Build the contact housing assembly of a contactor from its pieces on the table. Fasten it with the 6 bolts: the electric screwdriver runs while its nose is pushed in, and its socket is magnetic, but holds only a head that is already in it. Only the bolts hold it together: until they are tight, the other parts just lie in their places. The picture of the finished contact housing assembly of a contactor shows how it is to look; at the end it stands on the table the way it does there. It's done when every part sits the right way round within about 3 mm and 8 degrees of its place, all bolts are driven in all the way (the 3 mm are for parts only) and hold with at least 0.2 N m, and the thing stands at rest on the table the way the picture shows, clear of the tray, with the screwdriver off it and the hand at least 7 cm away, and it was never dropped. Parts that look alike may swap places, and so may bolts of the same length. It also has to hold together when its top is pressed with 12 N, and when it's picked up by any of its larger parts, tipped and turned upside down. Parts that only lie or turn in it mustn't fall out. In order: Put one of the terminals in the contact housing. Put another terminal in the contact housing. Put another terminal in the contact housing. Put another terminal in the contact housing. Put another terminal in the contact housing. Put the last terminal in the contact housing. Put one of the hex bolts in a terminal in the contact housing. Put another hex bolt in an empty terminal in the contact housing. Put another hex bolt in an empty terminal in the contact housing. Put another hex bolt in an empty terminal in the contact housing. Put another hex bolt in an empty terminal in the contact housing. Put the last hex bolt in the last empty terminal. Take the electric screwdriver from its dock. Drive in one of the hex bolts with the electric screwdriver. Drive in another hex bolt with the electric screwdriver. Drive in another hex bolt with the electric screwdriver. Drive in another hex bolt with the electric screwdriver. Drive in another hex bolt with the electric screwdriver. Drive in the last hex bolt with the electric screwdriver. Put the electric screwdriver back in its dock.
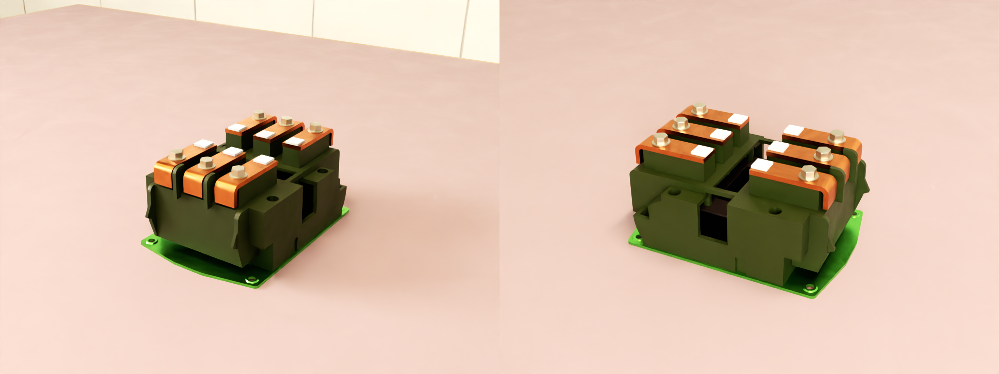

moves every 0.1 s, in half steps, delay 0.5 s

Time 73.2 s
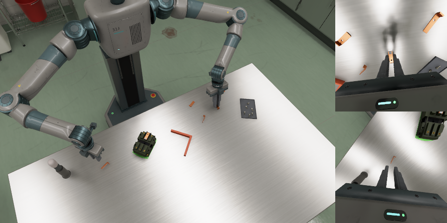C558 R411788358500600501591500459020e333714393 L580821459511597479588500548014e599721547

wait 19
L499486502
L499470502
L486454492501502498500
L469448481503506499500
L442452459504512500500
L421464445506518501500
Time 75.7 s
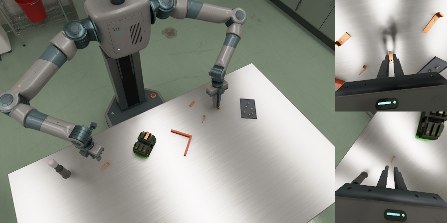C558 R411788358500600501591500459020e333714393 L580821459512597479588500548014e599721547

L403474436507522499500
L397482435507524499500
L395484434507522499500e481518380
L398484433507522499500
L398486433507522499500
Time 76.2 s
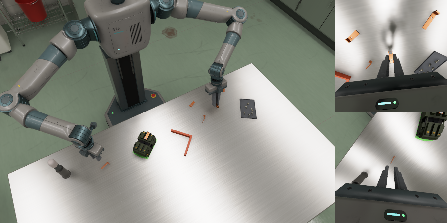C558 R411788358500600501591500459020e333714393 L574812455511597480590499544014e599720540

L399488434507524499500
L397490434507524499500
L397488434506522501500
L396486432506522501500
L397486430504522500500
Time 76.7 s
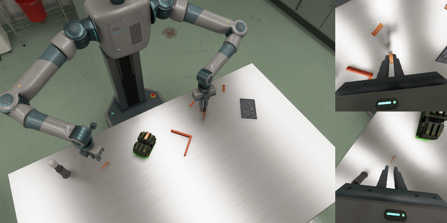C558 R411788358500600501591500459020e333713393 L551808440508598484596496528014e595724514

L395484429504524500500
L395482429504524500500
L395480429506522501500
L394480431505522503500
L396482432505522503500
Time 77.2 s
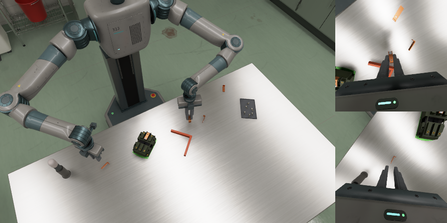C558 R410788358500600501591500459020e333713393 L529806424506599488599495510014e584727488

L396482432504524502500
L396484432504524502500
L395484434504524502500
L395484434504522502500
L398482433504522502500
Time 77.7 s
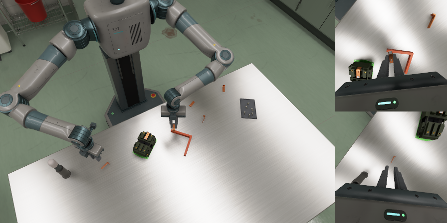C558 R410788358500600501591500459020e333713393 L505803408504600492600496493014e566726465

L399482434504522502500
L400484436504522502500
L419500449504518502500
L444520465501514503500
L473526483499508502500
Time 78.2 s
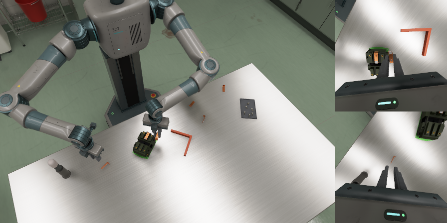C558 R410788358500600501591500459020e333713393 L482800393501600497597498475014e543723448

L491518495
hold
hold
hold
hold
